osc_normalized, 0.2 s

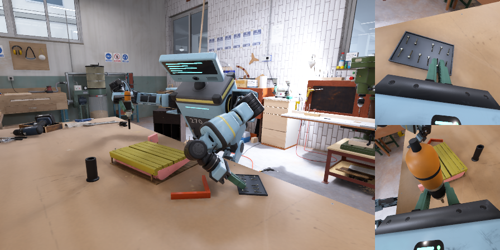R 507 -236 986, 25 78 -57, 95 -30 1, 35. L 566 454 778, -44 67 -60, 84 55 1, 6. Base. Camera 1240 719 1153, -78 -59 -22, -60 80 0

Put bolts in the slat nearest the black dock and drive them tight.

[0.000, 0.000, 0.000, 0.000, 0.000, 0.000, 1.00, -0.005, 0.001, 0.000, 0.000, 0.000, 0.000, 1.00, 0.000, 0.000, 0.000]
